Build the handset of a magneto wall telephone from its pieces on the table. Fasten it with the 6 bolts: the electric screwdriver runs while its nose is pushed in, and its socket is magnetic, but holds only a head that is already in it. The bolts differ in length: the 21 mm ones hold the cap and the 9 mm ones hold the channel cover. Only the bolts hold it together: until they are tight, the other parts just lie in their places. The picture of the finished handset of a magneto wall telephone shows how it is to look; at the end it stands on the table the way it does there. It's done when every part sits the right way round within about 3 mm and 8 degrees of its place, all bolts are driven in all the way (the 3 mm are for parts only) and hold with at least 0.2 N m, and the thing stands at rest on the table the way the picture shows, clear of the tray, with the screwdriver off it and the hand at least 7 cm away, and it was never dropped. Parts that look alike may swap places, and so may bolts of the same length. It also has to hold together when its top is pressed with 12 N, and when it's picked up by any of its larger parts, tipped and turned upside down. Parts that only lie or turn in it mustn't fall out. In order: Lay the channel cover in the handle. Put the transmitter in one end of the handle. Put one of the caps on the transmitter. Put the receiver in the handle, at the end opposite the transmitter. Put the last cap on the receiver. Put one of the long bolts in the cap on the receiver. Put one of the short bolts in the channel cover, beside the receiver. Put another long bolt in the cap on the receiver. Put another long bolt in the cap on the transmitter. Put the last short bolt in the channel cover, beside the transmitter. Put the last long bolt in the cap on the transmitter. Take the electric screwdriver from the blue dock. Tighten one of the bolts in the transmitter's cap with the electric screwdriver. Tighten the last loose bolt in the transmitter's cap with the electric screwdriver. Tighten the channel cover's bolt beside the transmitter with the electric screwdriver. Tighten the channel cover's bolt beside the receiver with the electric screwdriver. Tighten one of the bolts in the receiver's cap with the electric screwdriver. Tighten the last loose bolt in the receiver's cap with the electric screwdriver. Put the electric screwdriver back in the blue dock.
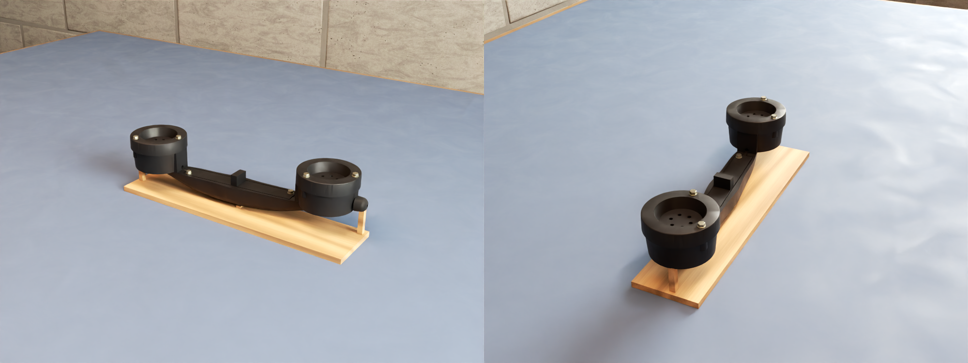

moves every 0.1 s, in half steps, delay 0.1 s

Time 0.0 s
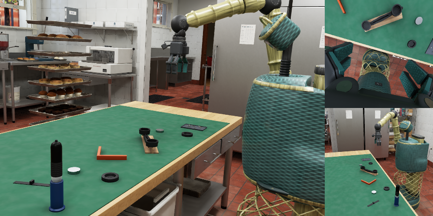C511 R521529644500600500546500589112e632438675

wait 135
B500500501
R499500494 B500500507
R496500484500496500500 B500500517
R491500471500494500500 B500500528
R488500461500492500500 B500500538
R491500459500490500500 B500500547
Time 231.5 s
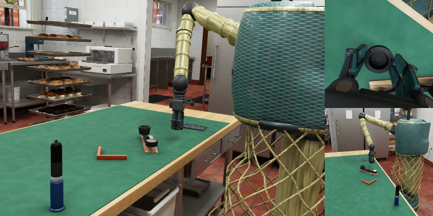C511 R525603680500600501481501402064e537444744

R463484447500466500500e444470427
R463486447498466500500
R464486449498466500500
R464486449500466500500e456470422
R465486446500466500500
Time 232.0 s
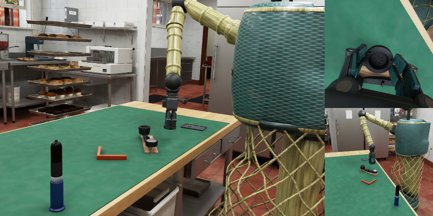C511 R515599665500600501514501401064e523436722

R465488446500466500500
R465488446500464500500e467474419
R465490446500464500500
R464492449498466500500
R463492447498466500500e478486431
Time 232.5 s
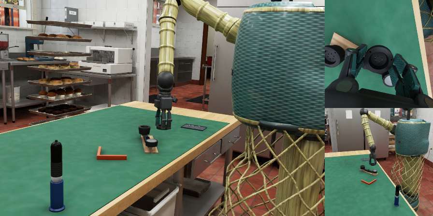C511 R506596651500600501546501411064e513429700

R463494445500466500500
R465496446500468500500e482498447
R466496448500468500500
R470496458500472500500
R479496470500480500500
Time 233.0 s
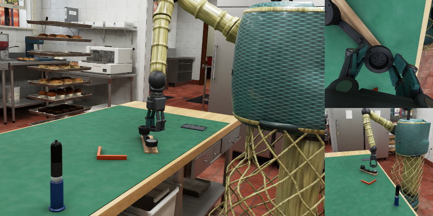C511 R496595637500600501571500429064e509428685

R487496480498488500500
R494498491498494500500
hold
hold
hold
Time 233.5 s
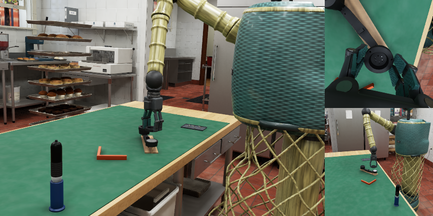C511 R494595634500600500575500433064e508429685

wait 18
R501502496
R500508492
R501518485502500500500e486516483
R501526477
R501530475
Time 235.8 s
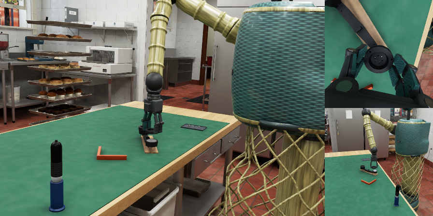C511 R495599631500600501575500434064e505432681

R501530479502500500500
R501522485
R501514494
hold
R500502500
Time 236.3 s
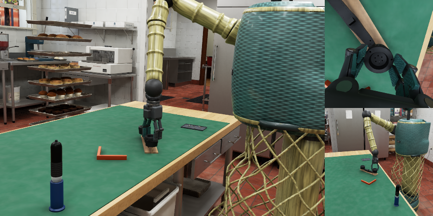C511 R495604628501600502575501434064e502437676

hold
hold
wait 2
R500502500
R500504500
R500506500
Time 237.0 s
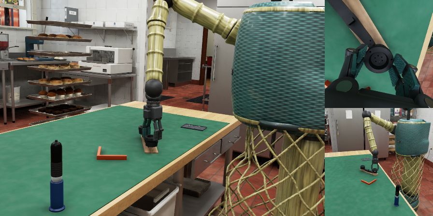C511 R495604628501600502575501433064e502437675

R500506500
R500504500e499506504
R500504498
R500504500
R500500500
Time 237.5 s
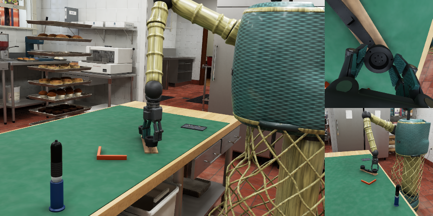C511 R495606628501600502575501433064e501438676

hold
hold
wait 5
R500500500500498500500
R500502500500496500500
R500502498
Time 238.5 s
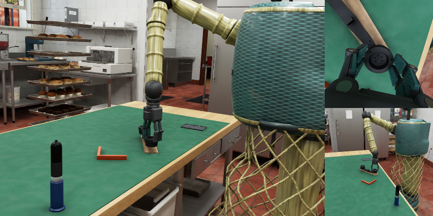C511 R495606628501600502576501434064e501438676

R500502498500498502500
R500502498500500500500
R502502500500504500500
R500502500500508500500
R500502500500506500500
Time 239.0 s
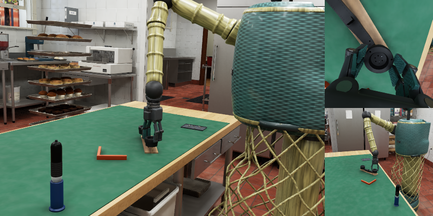C511 R495606628500600502574501433064e501438675

hold
R500502498
R500504498500498500500
R502504498500496500500
hold
R500504500
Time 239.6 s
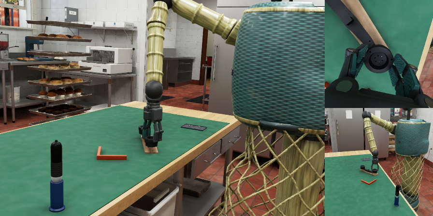C511 R495606628500600501575501433064e501438675

hold
hold
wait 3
R500504500502500500516
hold
hold
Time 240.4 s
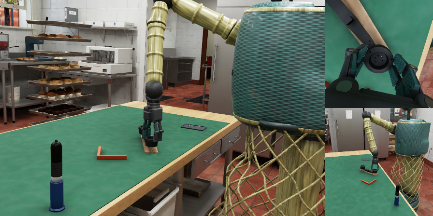C511 R495606628500600502575501434070e501438675

hold
hold
R502496500
R502492500500500500505
R500480500
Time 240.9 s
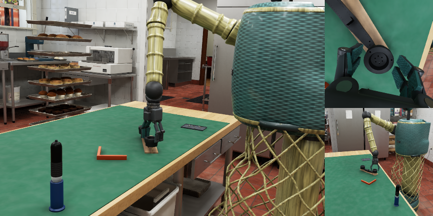C511 R495606628500600502575501433080e501438674

R500466500500500500514e516476515
R500454498
R502450500500500500504
R500458500
R500472498
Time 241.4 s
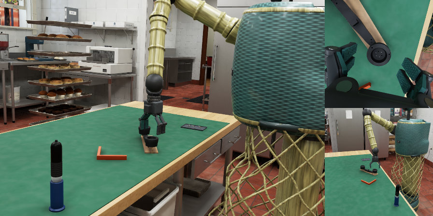C511 R495595628500600502575501433102e507429678

R500486500
hold
hold
hold
hold
hold
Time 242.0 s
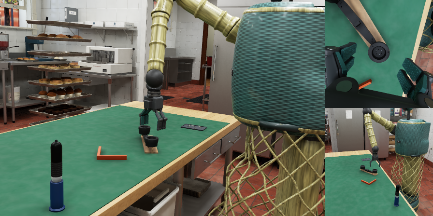C511 R495593628500600502575501434102e508427679

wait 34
B500500497
R502498510500502500500 B500500487
R508498527500506500500e507498523 B500500473
R515500544500510500500 B500500459
R518500551498512501500 B500500448
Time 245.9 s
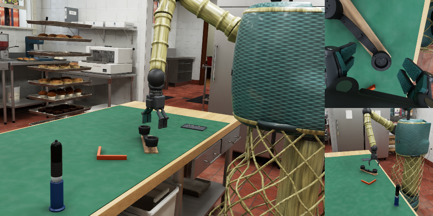C511 R500593643501600502566501425102e516427692

R519500547500510500500 B500500439
R520498538500508500500 B500500432
R517498530500508500500e515496526 B500500428
R512500521 B500500428
R508500511 B500500430
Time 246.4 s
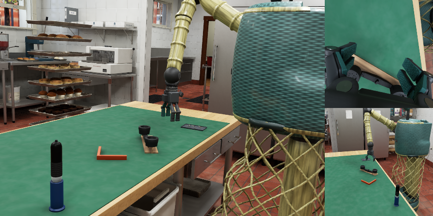C511 R522593684501600501538501407102e549425723

R501500497 B500500436
R490498485502498499500 B500500445
R478500479502494499500 B500500455
R470500473500492500500e481508487 B500500468
R465500467500490500500 B500500482
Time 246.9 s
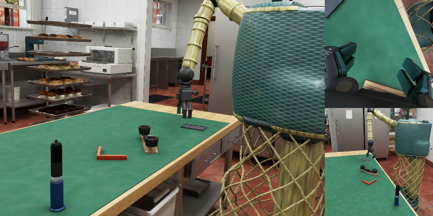C511 R537593699501600501523501403102e572426734

R462500462500488500500
R463500464500490500500
R471500472500492500500
R485500484
R494498494
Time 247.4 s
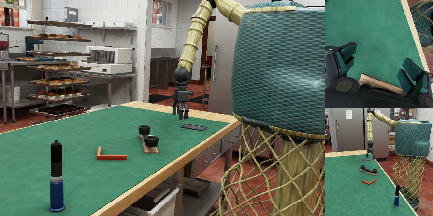C511 R530593692502600501530501405102e568428730

hold
hold
hold
hold
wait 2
E510500
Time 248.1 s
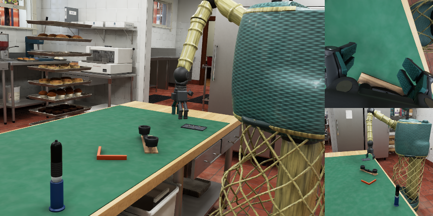C511 R530593692501600501530501405102e567428730

E533500
E558500
E569500
E558500
hold
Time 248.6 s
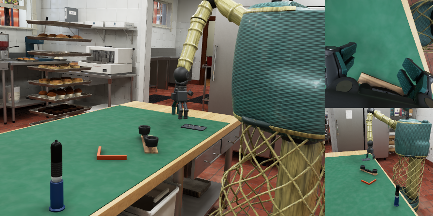C511 R530593692501600501530501405102e567428730

hold
hold
hold
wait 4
R501500502500502500500
R503500505499508503500
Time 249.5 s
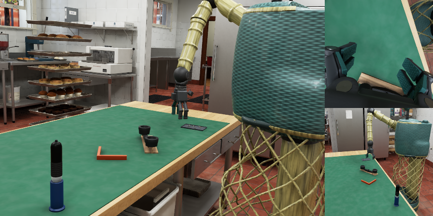C511 R530593692501600501530501404102e568428730

R507502514499514507500
R513502523497522512500
R517502527496530515503e525494519
R518502529499532516500e546514555
R519504531499532516500
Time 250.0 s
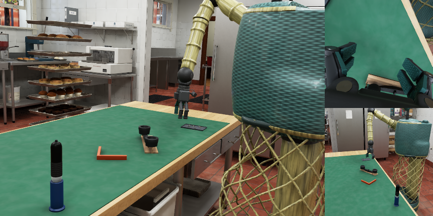C511 R533593698492600500510501400105e574427736

R517506532500534518500
R517506532501534517500
R517504532503532516500
R517504532503532516507
R517506532504534518500
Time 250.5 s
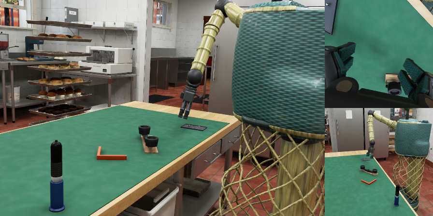C511 R538594706477597506479501402105e597442760

R520508533506534517500e575570559
R517510532507532514500
R515510531507532514500
R515510531510532515500e547562533
R517510532510532515500
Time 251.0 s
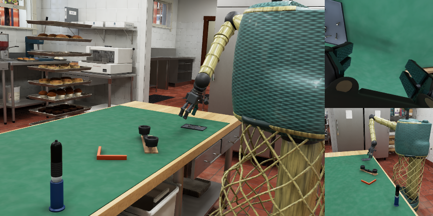C511 R542597716467592520449500414112e613459772

R517510532511532513500
R517512532512534512500
R518514529512534512500
R518514529512532512500e507552510
R519514531514532511500
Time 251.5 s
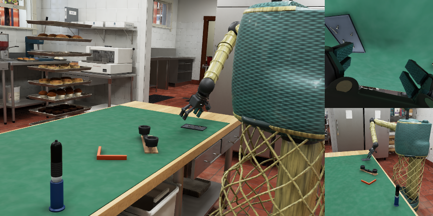C511 R547600724466585540424500435112e618472776

R519514531516532510500
R516514530515532508500
R516516528515534508500e482544500
R518516529516534506500
R519518526518532505500
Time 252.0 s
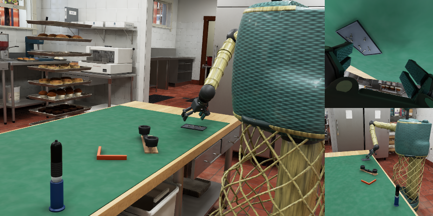C511 R553604733475576560408500462112e614483776

R517518525518532505500e472544493
R518518524517532503500
R518514524516532501500
R515512522514528502500e460516486
R511512515511520499500e457502485
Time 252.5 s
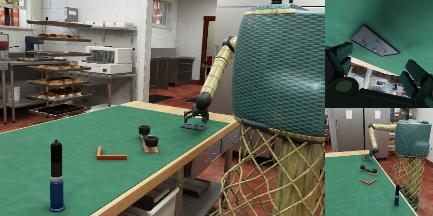C511 R558609740493565576400500491112e607492774

R504504509508512498500
hold
hold
hold
hold
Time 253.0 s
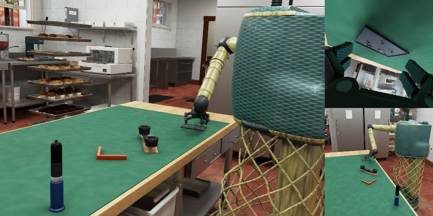C511 R559610742499561579400500499112e603493773

hold
hold
hold
hold
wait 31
R500500500500500500491
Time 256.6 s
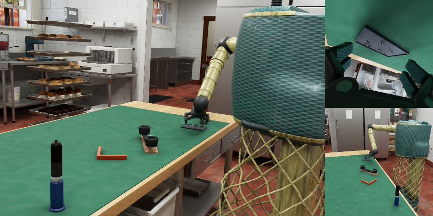C511 R559610742499561579400500498112e603493773

R499500503498496501500
R499500507496492500468
R499500516491486500500
R498498523488476499470
R498498528486470498500e563458516
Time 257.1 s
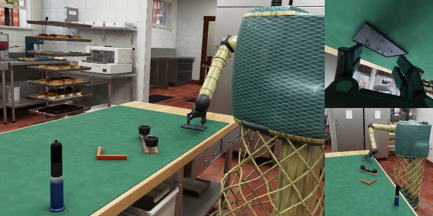C511 R558610746490566575401500487063e609487775

R497500530483468497482
R495500531482468495500
R495500531484468494496e574460511
R497500530484468494500
R499500529484468494500
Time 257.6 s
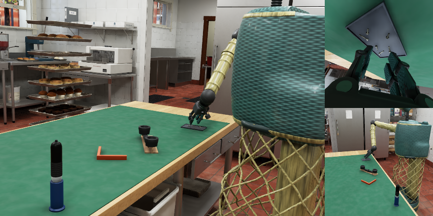C511 R557611754474577558409501458040e628476778

R499500529486468493500
R496500529487468491500
R495498522488474493500
R496498515491482495500
R500500509496490497500
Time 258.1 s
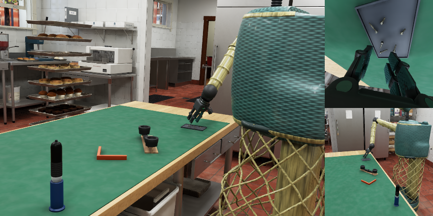C511 R556611761466585541423500436040e638466777

hold
hold
R499498498
hold
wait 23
R499500498500500500494
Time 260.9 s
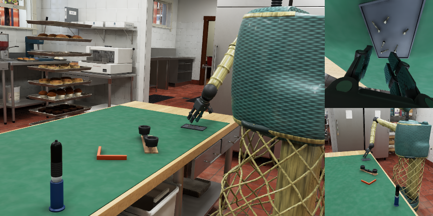C511 R557611762466585540424500435040e638466777

R499502498
R497504499500500500486
R497506499
R499508498500500500493
R499510498
